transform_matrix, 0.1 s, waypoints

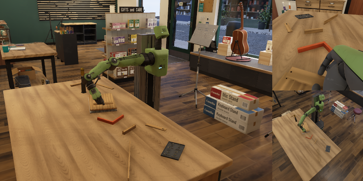R 360 -684 61, 9 46 -88, 97 -26 -3, 12, tips 17 27 107, 18 64 108, 6 45 63, -10 43 55. Base. Camera 1857 -1284 750, -81 47 -34, 50 87 1
matrix: 0.243 0.966 0.092 0.360 0.847 -0.258 0.464 -0.684 0.472 -0.035 -0.881 0.061; gripper: 0.012; thumb: 0.017 0.027 0.107; index: 0.018 0.064 0.108; middle: 0.006 0.045 0.063; ring: -0.010 0.043 0.055
base: 0.000 0.000 0.000

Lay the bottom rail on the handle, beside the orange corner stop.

matrix: 0.244 0.963 0.118 0.360 0.849 -0.271 0.454 -0.684 0.469 -0.011 -0.883 0.034; gripper: 0.000; thumb: 0.017 0.033 0.105; index: 0.019 0.056 0.104; ring: -0.010 0.043 0.056
base: -0.001 0.000 0.000
